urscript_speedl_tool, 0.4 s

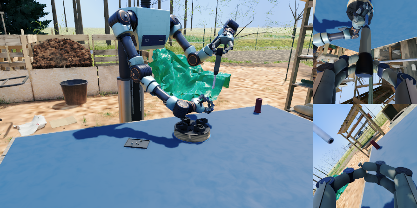R 310 385 1173, 79 4 61, 40 71 -58, 0, tips 0 -6 129, 12 4 131, -12 6 130. L 356 107 1239, -42 58 -70, 87 2 -50, 26, tips 0 22 145, 12 -20 146, -12 -22 146. Base. Camera 1289, 0 32 95, 100 0 0

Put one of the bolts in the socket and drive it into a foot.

speedl(in_tool([0.000, 0.000, 0.004, 0.00, 0.01, 0.02]), a=5) # right
rq_move(255) # right
set_thumb([0.000, 0.000, 0.000]) # right
set_index([0.000, 0.000, 0.000]) # right
set_middle([0.000, 0.000, 0.000]) # right
speedl(in_tool([0.000, 0.000, 0.000, 0.00, 0.00, 0.00]), a=5) # left
rq_move(232) # left
set_thumb([0.000, 0.000, 0.000]) # left
set_index([0.000, 0.000, 0.000]) # left
set_middle([0.000, 0.000, 0.000]) # left
set_base([0.000, 0.000, 0.000])
